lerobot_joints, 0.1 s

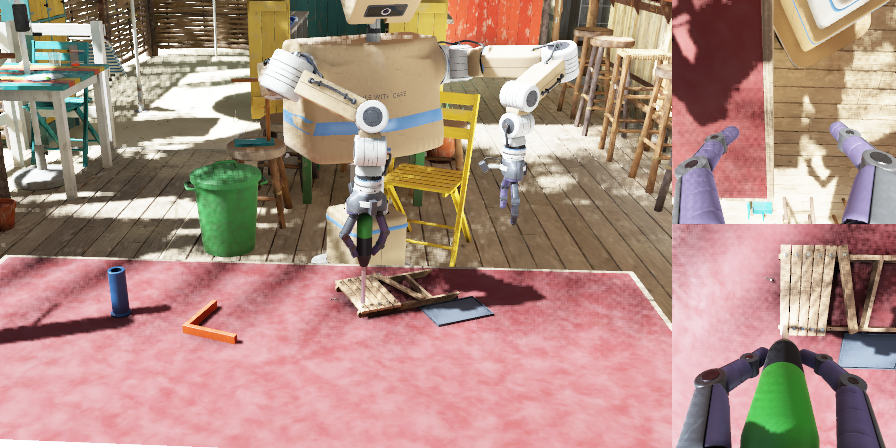R joints 107 24 -123 89 -65 17 71, 426 -250 167, -4 -1 -100, 13 99 -2, 28, tips 0 -23 146, 0 22 146. L joints 101 33 -112 115 -71 0 144, 345 235 151, 0 0 -100, -89 45 0, 100, tips 0 58 146, 0 -58 147. Torso joints 536. Base. Camera 1710 -998 828, -82 43 -37, 46 89 0
{"right_j1.pos": 106.7, "right_j2.pos": 23.6, "right_j3.pos": -123.3, "right_j4.pos": 88.9, "right_j5.pos": -65.0, "right_j6.pos": 16.7, "right_j7.pos": 71.3, "right_grip.pos": 22, "right_thumb_x.pos": 0.0, "right_thumb_y.pos": -22.9, "right_thumb_z.pos": 145.6, "right_index_x.pos": 0.0, "right_index_y.pos": 22.0, "right_index_z.pos": 145.9, "left_j1.pos": 100.5, "left_j2.pos": 32.7, "left_j3.pos": -112.4, "left_j4.pos": 114.9, "left_j5.pos": -71.1, "left_j6.pos": 0.1, "left_j7.pos": 143.7, "left_grip.pos": 79, "left_thumb_x.pos": 0.0, "left_thumb_y.pos": 58.5, "left_thumb_z.pos": 146.4, "left_index_x.pos": 0.0, "left_index_y.pos": -57.7, "left_index_z.pos": 146.9, "t1.pos": 536.2, "forward.pos": 0.0, "left.pos": 0.0, "turn_left.pos": 0.0}

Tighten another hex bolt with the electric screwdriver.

{"right_j1.pos": 106.8, "right_j2.pos": 23.7, "right_j3.pos": -123.4, "right_j4.pos": 88.6, "right_j5.pos": -65.1, "right_j6.pos": 16.9, "right_j7.pos": 70.9, "right_grip.pos": 11, "right_thumb_x.pos": 0.0, "right_thumb_y.pos": 4.5, "right_thumb_z.pos": 133.2, "right_index_x.pos": 0.0, "right_index_y.pos": -15.9, "right_index_z.pos": 125.4, "left_j1.pos": 100.5, "left_j2.pos": 32.7, "left_j3.pos": -112.4, "left_j4.pos": 114.9, "left_j5.pos": -71.1, "left_j6.pos": 0.1, "left_j7.pos": 143.7, "left_grip.pos": 79, "left_thumb_x.pos": 0.0, "left_thumb_y.pos": 58.6, "left_thumb_z.pos": 146.4, "left_index_x.pos": 0.0, "left_index_y.pos": -58.0, "left_index_z.pos": 146.9, "t1.pos": 536.2, "forward.pos": 0.0, "left.pos": 0.0, "turn_left.pos": 0.0}
